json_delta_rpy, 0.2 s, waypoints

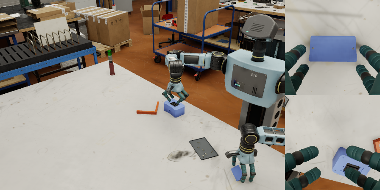R 433 -235 166, 0 0 -100, 34 -94 0, 35, tips 19 -26 110, 19 26 110, -19 26 110, -19 -25 110. L 465 239 23, -1 0 -100, -55 -83 0, 83, tips 18 50 131, 19 -49 131, -19 -50 131, -19 49 131. Base. Camera 1273 626 929, -50 -70 -51, -79 61 -6

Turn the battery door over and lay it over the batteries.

{"right": {"position": {"x": 0.1, "y": 0.0, "z": -0.1}, "rotation": {"roll": -0.1, "pitch": 0.0, "yaw": 0.0}, "thumb": {"thumb_x": 0.0, "thumb_y": -0.4, "thumb_z": 0.5}, "index": {"index_x": 0.0, "index_y": 0.4, "index_z": 0.1}, "middle": {"middle_x": 0.0, "middle_y": 0.0, "middle_z": -0.7}, "ring": {"ring_x": 0.0, "ring_y": -0.3, "ring_z": 0.1}}, "left": {"position": {"x": 0.6, "y": -0.7, "z": -2.0}, "rotation": {"roll": -0.1, "pitch": -0.1, "yaw": 0.0}, "grip": 0.75, "thumb": {"thumb_x": 0.0, "thumb_y": 0.2, "thumb_z": 0.0}, "index": {"index_x": 0.0, "index_y": -0.5, "index_z": -0.1}, "middle": {"middle_x": 0.0, "middle_y": -0.5, "middle_z": -0.1}, "ring": {"ring_x": 0.0, "ring_y": 0.5, "ring_z": -0.1}}}
